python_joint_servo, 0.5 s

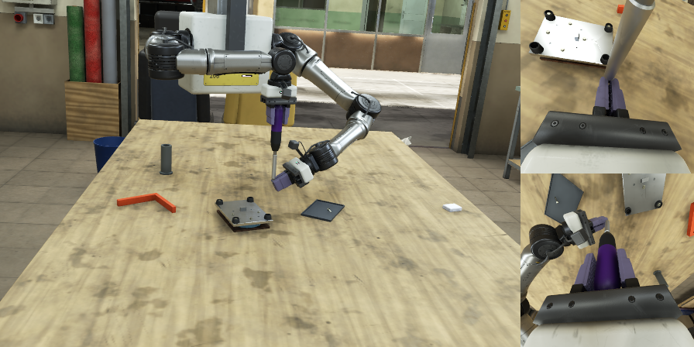R joints 90 17 -88 100 -90 92 -95, 480 5 283, 0 1 -100, -4 -100 -1, 32. L joints 54 36 -85 92 -60 33 -72, 479 22 77, -3 -88 -48, -100 4 1, 3. Torso joints 346. Base. Camera 1943 -690 633, -87 39 -31, 39 92 6
right.servo_j([1.565, 0.302, -1.531, 1.746, -1.572, 1.608, -1.664])
right.gripper.move(0.032)
left.servo_j([0.948, 0.622, -1.490, 1.611, -1.050, 0.577, -1.261])
left.gripper.move(0.003)
torso.move(0.346)
base.move(0.000, 0.000, 0.000)

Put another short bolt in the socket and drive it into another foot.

right.servo_j([1.565, 0.306, -1.531, 1.756, -1.573, 1.608, -1.658])
right.gripper.move(0.000)
left.servo_j([0.948, 0.622, -1.489, 1.610, -1.048, 0.577, -1.262])
left.gripper.move(0.000)
